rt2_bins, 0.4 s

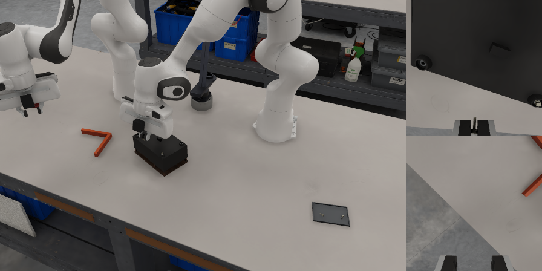R 615 -336 1019, 0 0 -100, -76 65 0, 33. L 451 -21 901, 13 -10 -99, 6 99 -10, 6. Camera 1274 567 1697, -71 -31 -63, -41 91 1

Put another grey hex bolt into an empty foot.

0 128 128 128 128 128 128 151 96 88 120 144 129 95 255
